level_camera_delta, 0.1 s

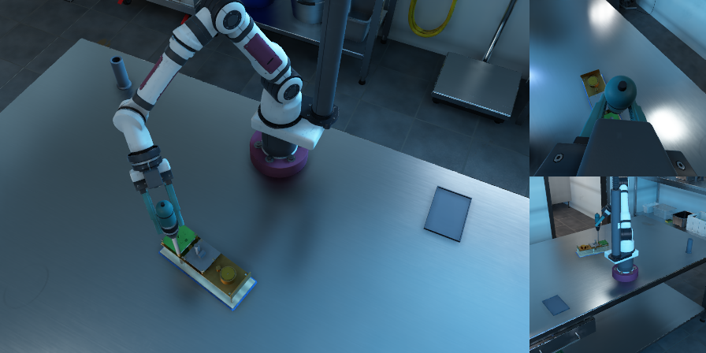R -209 923 524, 26 77 -59, -91 0 -40, 36. Camera 1128, 0 82 58, 100 0 0

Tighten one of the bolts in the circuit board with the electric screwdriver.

R501501500500500500464
